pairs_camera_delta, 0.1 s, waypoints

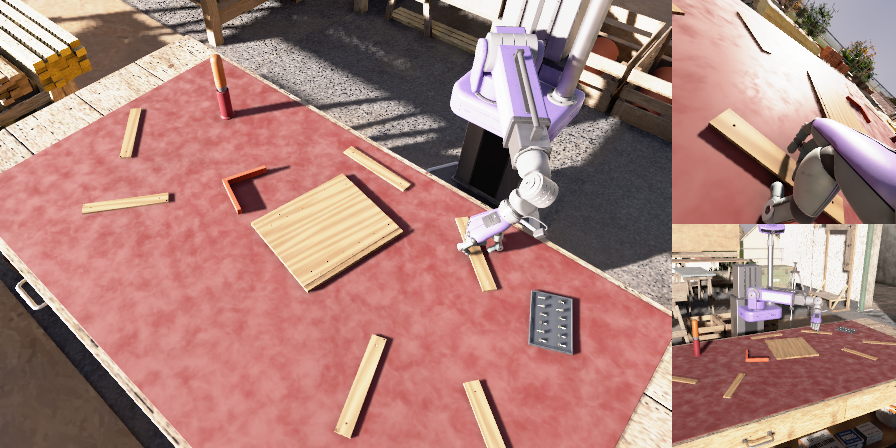R 368 75 1340, 4 63 78, -99 14 -6, 24, tips 17 18 107, 16 78 105, 7 36 87, -8 32 78, -18 32 70. Base. Camera 1092, 0 -63 -77

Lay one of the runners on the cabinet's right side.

position x=+0 y=+4 z=+5 rotation rx=+0.2 ry=+0.1 rz=+0.2 grip=-1 thumb thumb_x=+0 thumb_y=+0 thumb_z=+0 index index_x=+0 index_y=+0 index_z=+0 middle middle_x=+0 middle_y=+0 middle_z=+0 ring ring_x=+0 ring_y=+0 ring_z=-1 little little_x=+0 little_y=+0 little_z=+1
